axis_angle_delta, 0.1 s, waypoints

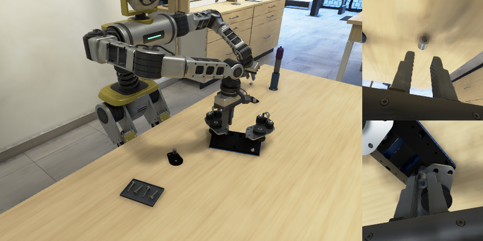R 477 -4 98, 0 0 -100, -12 -99 0, 14. L 280 563 51, -1 57 -82, -100 -1 1, 24. Base. Camera 919 -796 638, -55 66 -51, 77 64 0

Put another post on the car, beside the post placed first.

right position: 0.0 -0.1 -0.1; rotation: 0.96 -0.26 0.05 0.1; gripper: 0.0
left position: 0.0 0.0 -0.8; rotation: -0.05 -0.95 0.32 0.3
base: 0.1 0.0 0.0
